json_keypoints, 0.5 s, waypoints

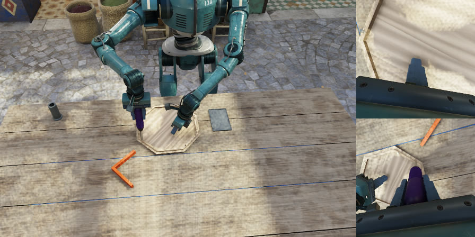R 549 -286 185, 0 -1 -100, -1 -100 1, 33. L 515 -134 24, -2 -37 -93, -87 47 -17, 0. Base. Camera 1358 -194 1064, -66 6 -75, 9 100 0
{"right": {"points": [548.7, -284.9, 305.1, 549.2, -259.3, 184.9, 548.8, -312.7, 185.3]}, "left": {"points": [516.8, -89.4, 135.8, 506.1, -129.5, 22.7, 523.4, -138.8, 26.2]}, "base": [0.0, 0.0, 0.000]}

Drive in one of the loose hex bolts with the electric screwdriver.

{"right": {"points": [549.2, -284.9, 299.0, 548.9, -275.9, 178.9, 548.8, -295.9, 179.0]}, "left": {"points": [518.0, -88.7, 131.8, 507.2, -128.6, 18.7, 524.5, -138.0, 22.1]}}
